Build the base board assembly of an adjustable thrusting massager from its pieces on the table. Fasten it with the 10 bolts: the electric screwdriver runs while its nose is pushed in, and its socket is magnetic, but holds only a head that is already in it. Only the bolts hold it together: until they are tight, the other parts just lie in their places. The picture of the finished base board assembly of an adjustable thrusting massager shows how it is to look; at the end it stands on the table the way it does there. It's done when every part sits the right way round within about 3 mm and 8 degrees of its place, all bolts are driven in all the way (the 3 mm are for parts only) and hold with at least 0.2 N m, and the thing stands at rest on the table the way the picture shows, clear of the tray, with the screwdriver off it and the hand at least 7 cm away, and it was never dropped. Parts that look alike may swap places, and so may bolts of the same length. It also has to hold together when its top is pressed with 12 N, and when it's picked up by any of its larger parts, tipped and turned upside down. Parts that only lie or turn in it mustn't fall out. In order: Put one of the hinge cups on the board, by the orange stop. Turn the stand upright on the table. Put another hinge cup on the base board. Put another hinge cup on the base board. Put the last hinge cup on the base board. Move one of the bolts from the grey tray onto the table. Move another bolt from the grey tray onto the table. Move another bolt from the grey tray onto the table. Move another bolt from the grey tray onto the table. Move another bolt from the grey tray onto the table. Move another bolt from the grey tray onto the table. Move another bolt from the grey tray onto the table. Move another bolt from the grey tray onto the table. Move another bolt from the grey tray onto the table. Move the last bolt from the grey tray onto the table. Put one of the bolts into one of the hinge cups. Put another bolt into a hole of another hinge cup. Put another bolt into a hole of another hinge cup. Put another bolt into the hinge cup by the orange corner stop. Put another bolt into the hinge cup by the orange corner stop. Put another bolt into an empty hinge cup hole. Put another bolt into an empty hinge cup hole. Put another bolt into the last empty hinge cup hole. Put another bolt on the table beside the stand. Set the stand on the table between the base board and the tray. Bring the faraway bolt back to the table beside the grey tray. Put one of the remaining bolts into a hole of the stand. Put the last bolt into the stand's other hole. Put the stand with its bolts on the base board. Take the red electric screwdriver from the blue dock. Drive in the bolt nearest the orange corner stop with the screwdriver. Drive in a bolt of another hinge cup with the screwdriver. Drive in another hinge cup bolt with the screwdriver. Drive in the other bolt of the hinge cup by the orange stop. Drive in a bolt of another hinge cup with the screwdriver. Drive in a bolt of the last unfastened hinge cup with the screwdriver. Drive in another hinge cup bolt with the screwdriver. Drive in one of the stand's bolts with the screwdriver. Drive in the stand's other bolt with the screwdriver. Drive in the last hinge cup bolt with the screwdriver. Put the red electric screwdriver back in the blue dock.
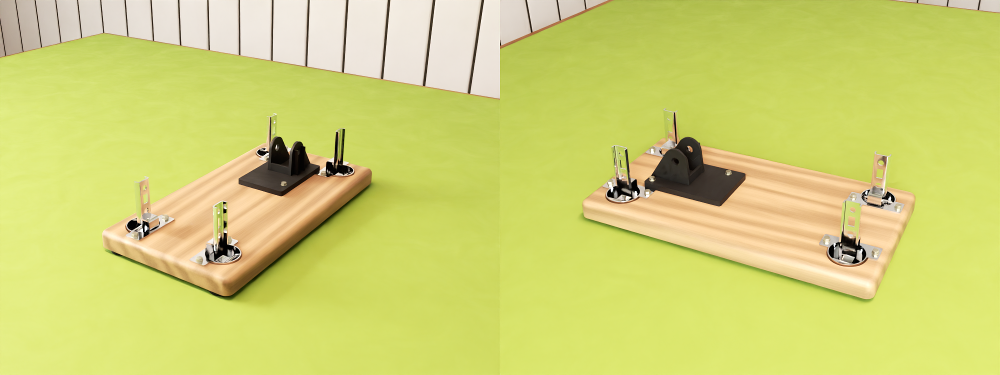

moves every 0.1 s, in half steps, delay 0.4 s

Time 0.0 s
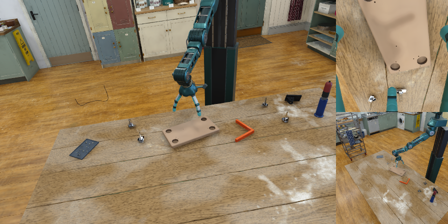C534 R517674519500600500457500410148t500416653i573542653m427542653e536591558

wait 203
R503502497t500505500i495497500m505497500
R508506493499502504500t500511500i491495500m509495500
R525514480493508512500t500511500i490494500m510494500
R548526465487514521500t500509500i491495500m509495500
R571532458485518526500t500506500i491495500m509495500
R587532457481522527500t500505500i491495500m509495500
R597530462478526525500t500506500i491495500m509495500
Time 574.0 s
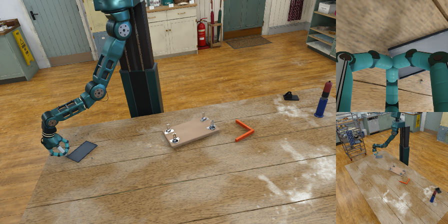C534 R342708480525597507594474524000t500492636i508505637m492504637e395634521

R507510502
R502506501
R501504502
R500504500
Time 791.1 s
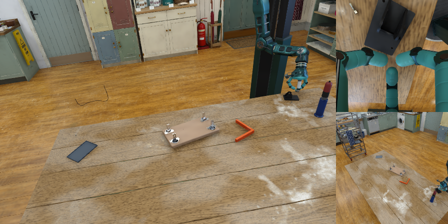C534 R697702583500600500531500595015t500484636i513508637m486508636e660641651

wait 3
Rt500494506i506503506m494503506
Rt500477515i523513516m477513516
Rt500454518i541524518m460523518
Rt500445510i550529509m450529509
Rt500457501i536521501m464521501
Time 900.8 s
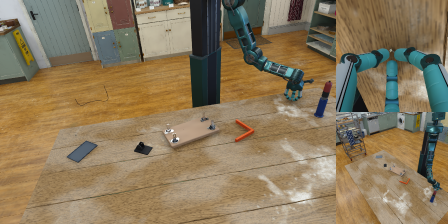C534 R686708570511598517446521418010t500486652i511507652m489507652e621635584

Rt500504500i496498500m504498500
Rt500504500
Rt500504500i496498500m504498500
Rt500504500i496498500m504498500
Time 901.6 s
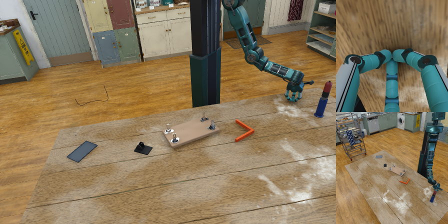C534 R687710570511598517446521419002t500490652i508505652m492505652e622634584

Rt500505498m506497497
Ri495497498
Rt500504498i494496497m506497497
Ri494497497m505497497
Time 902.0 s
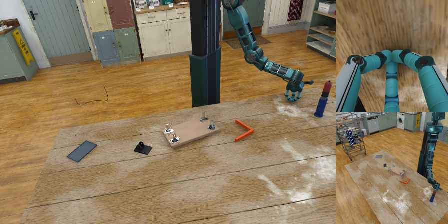C534 R687710571511598517446521419000t500492652i505503652m494503652e622634584

R500500500t500503499
R498496501t500503499
R498490501
R499482498i494496496
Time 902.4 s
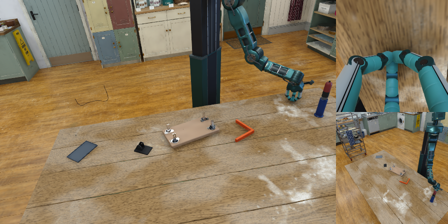C534 R687710571512598517446521419000t500495651i505503651m495503651e622634584

R493472490t500505497i493496496m508496496
R483468484t500506497i492495495m509495495
R486478488t500507496i491495494m510494494
Rt500508496i489494493m511494493
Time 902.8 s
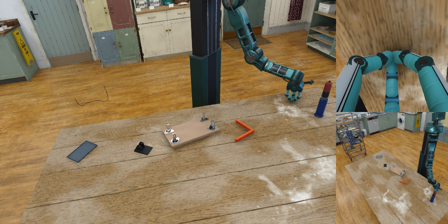C534 R687709571511598517446521419000t500494652i505503652m495503651e622635584

Rt500509495i488493492m512493492
hold
Rt500510495i486492491m513492491
Rt500511494i485492490m514492490
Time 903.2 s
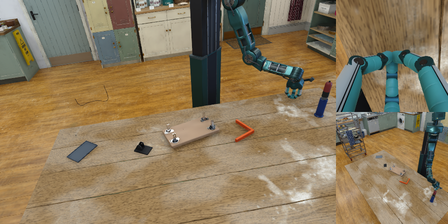C534 R685704568512598517446521419000t500494651i505503651m495503651e619636585

hold
hold
hold
hold
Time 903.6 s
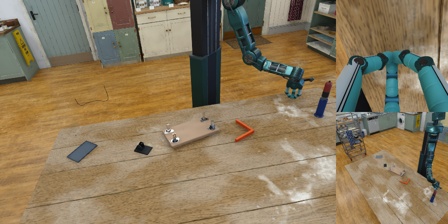C534 R685704568511598517446521419000t500495651i505503651m495503651e619635585

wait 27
R500498500
R498492499
R493486498500502500500
R480486496501510502500
R462488491501516504500
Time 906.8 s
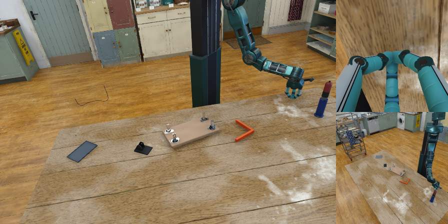C534 R685703568511598517446521419000t500495651i504503651m495503651e619635585

R442490486500524506500
R430492482500530506500
R425492479502534506500
R425490479502534508500
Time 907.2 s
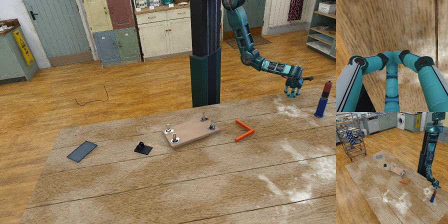C534 R682701567511598517442520421000t500495651i504503651m495503651e617637586

R422488478500534508500
R422490478500534508500
R424492477500534508500
R425492479500534508500
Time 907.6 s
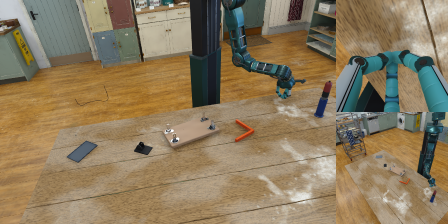C534 R666699563511598515424518437000t500495651i504503651m495503651e606640592

R425492479500534508500
R425490479500532506500
R425488479500532506500
R425490479500534508500
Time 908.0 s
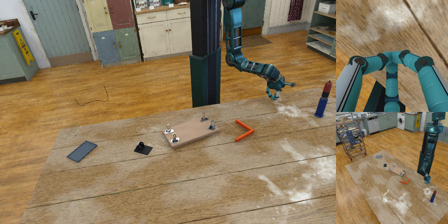C534 R649696558509599513410514459000t500495651i504503651m495503651e597642600

R423492480500534508500
R423492480500534506500
R424492477498534507500
R425492475498534509500
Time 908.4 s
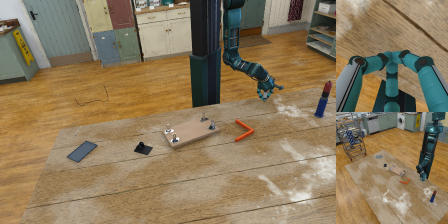C534 R633694553509599512402511483000t500495651i504503651m495503651e593642607

R424492477500534508500
R424492477500532506500
R424492477500532506500
R423490475498534507500
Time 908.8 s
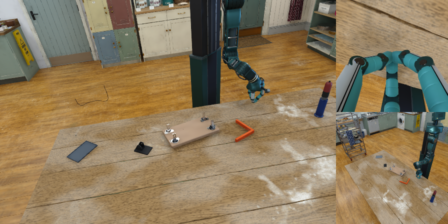C534 R616692549507599509401506509000t500495651i504503651m495503651e593642610

R425488475498534507500
R426490476500534506500
R424492477499534504500
R425492479499534504500
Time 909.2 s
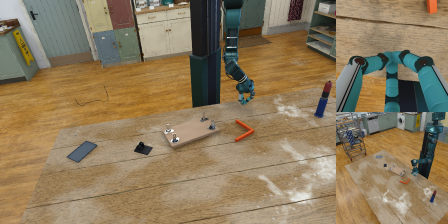C534 R599690544506600508406503534000t500495651i504503651m495503651e594642609

R425492479499534504500
R425492479499534504500
R423492480497534505500
R423492480497534505500
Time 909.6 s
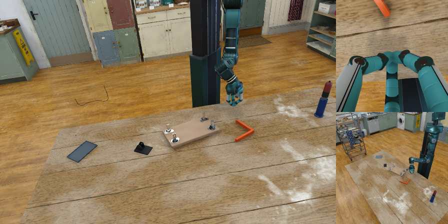C534 R582688539505600506418500557000t500495651i504503651m495503651e592642605

R423492480499534504500
R424494477499534504500
R426492476497534505500
R425490479497534505500
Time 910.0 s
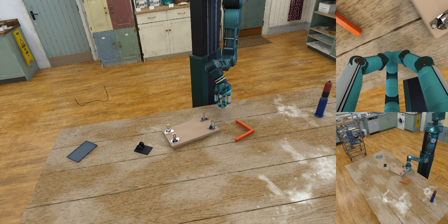C534 R565686534503600504436499577000t500495651i504503651m495503651e589642600

R425490481499534504500
R425490481499534502500
R429490480497532503500
R438492483497528503500
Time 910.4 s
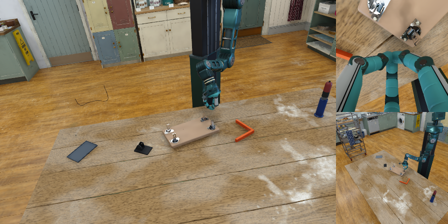C534 R549685529502600502458499591000t500495651i504503651m495503651e583641594

R461496489499518502500
R479498494499508502500
R493498498
hold
